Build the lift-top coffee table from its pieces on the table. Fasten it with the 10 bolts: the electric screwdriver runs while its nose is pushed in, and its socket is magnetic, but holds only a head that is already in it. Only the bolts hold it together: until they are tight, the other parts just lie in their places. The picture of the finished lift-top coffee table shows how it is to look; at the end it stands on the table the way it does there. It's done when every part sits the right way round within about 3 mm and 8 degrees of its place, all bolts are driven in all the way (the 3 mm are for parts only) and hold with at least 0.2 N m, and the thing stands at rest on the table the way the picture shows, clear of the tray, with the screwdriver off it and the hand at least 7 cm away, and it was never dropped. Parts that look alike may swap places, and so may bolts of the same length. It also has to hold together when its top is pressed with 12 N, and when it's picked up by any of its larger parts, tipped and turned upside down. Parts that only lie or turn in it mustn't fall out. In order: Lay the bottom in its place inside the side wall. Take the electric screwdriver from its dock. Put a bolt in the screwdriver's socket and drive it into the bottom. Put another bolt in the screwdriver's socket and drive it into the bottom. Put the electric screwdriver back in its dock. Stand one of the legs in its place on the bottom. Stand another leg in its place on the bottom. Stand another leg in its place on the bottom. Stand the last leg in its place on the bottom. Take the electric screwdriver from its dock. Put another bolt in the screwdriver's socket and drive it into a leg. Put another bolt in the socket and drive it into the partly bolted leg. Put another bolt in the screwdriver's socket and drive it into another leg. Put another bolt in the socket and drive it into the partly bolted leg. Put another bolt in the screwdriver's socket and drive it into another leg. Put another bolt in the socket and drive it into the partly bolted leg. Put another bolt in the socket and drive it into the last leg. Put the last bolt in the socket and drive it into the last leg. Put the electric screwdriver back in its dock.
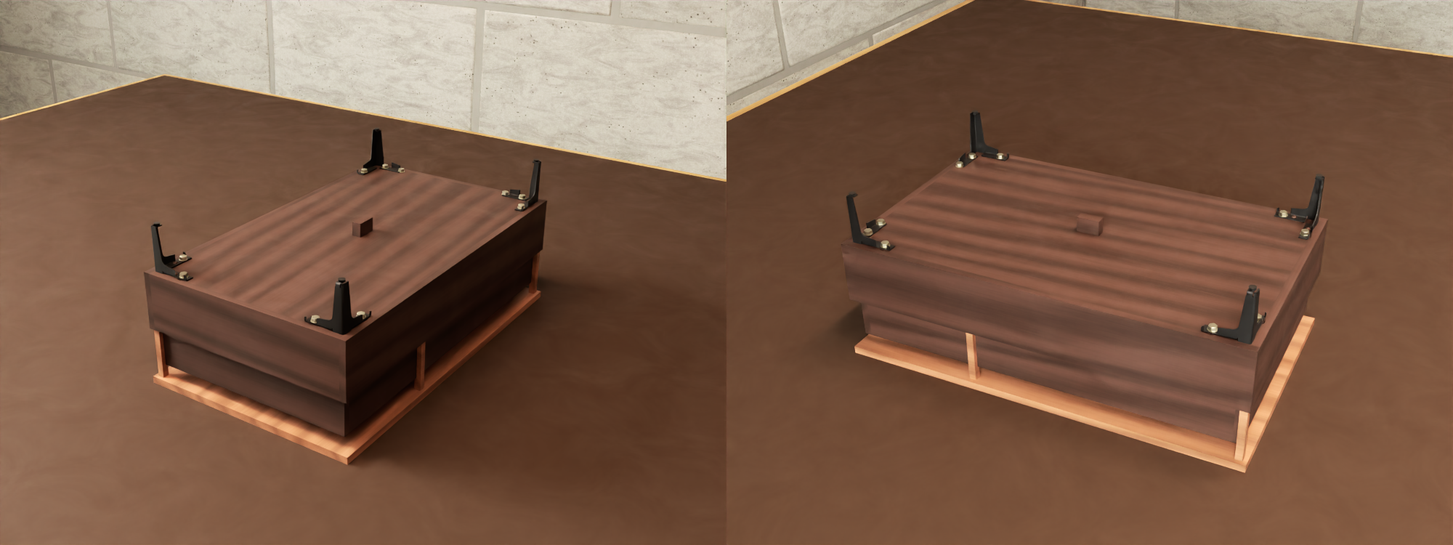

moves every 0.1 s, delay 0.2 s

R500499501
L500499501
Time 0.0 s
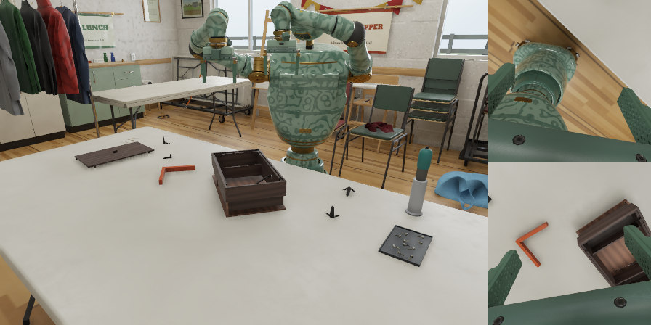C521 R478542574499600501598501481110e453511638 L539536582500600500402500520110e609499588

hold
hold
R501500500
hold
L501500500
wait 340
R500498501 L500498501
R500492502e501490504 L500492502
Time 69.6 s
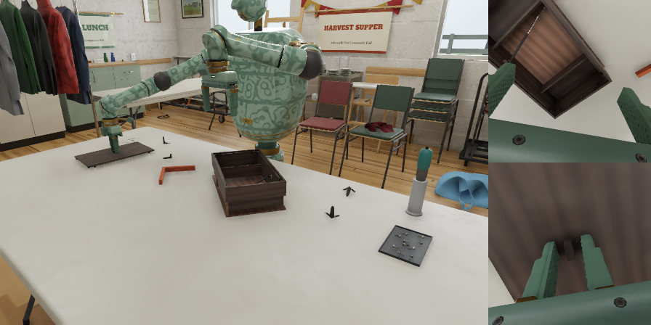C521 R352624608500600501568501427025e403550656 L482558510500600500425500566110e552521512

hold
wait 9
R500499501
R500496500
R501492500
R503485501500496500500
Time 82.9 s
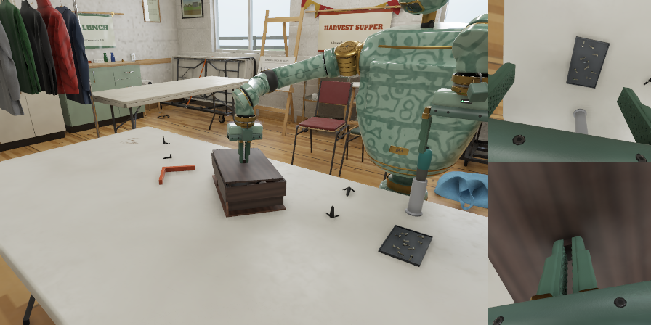C521 R500600508495600500598505521007e525542578 L605558401500600500425500566110e675521403

R503500500500500499500
R502501499501500497500
R501501499500500497500
R501501499499500497500
R501500499499500497500
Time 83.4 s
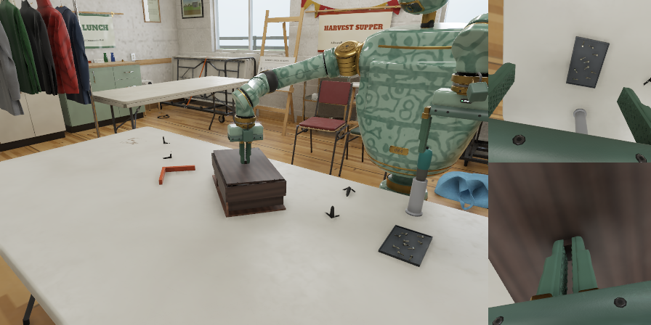C521 R501601508498600501598502521007e525542577 L605558401500600500425500567110e675521403

R501500499
R501500501500500499500
R501500502
R501501502
R501501502501500500500
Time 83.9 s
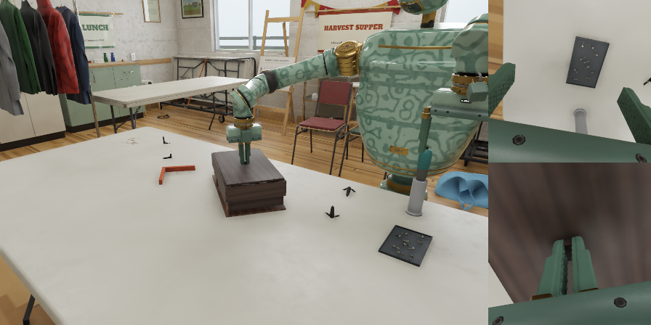C521 R501602508501600500598499521007e525542577 L605557401500600500425500567110e675521403

R500502502
R500502502502500500500
R499502501
R498502501
R498503501501500501500
R499502500500500502500
R499501500
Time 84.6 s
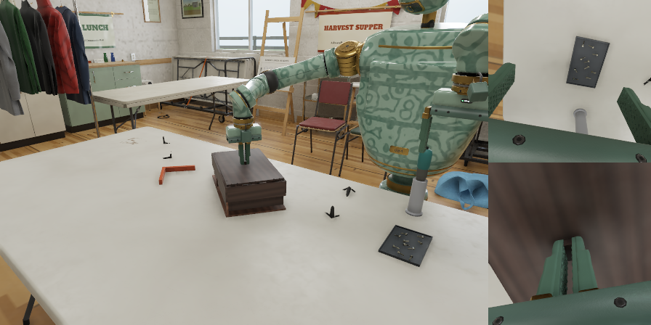C521 R501602508502600500598498521007e525542576 L605557401500600500425500567110e675521403

R500501500500500502500
R500502500
hold
R501502501
hold
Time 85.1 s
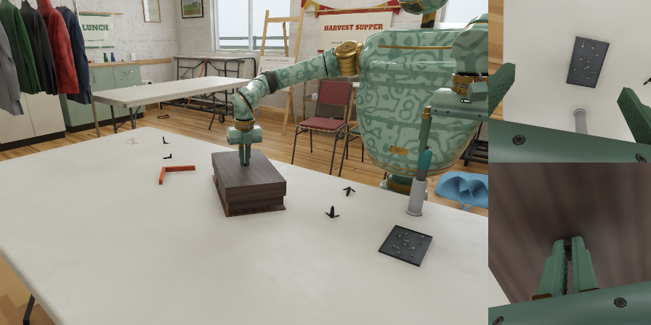C521 R501603508499600501598501521007e525543577 L605557401500600500425500567110e675521403

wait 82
R501502500500500500516
hold
hold
R501502501
R501500501
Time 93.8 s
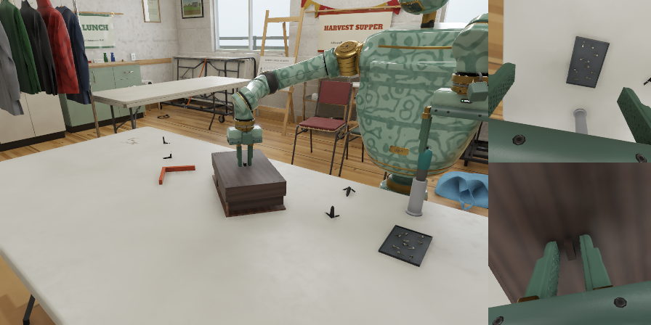C521 R501603508499600501598501521023e525543577 L605557401500600500425500567110e675521403

R501496501
R502490500
R506483498500499500500
R515480496500495500535
R527482493500491500500
R538486490500489500500
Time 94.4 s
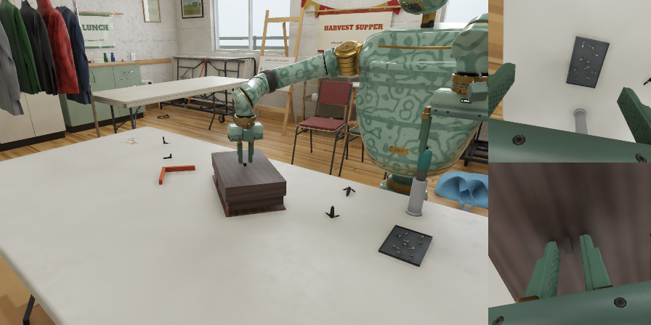C521 R502599508499600501598501522023e525541577 L605557401500600500425500567110e675521403

R544489488500487499500
R546489487500485499500
R547489486500485500500
R548489485501485500500
R547489485501485499500
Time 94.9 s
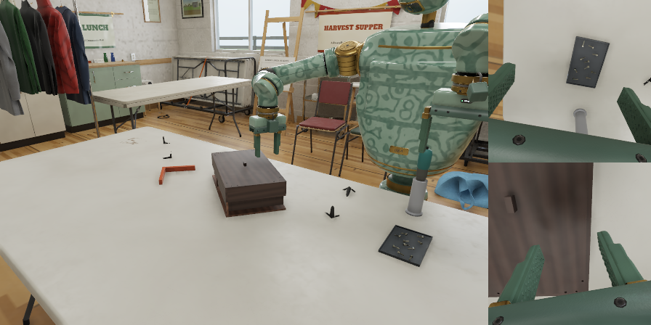C521 R519592502498600500592501540058e524540575 L605557401500600500425500567110e675521403

R547489485500485499500
R547490487500485499500
R547490488500485499500
R546489486500485500500
R547489486500485500500
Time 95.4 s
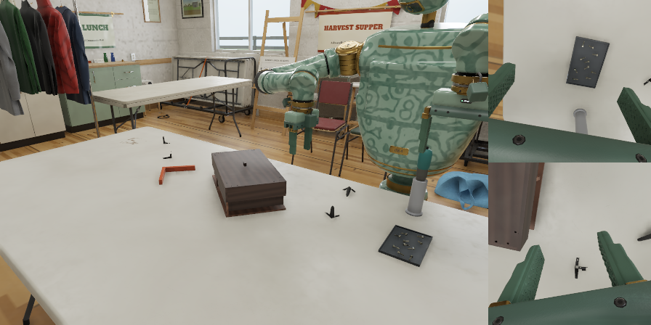C521 R545586494498600500576501564058e523540561 L605557401500600500425500567110e675521403

R547490486500485499500e508499458
R548490487500485499500
R549489487500485500500
R550488486500485500500e519493453
R549489486500485499500
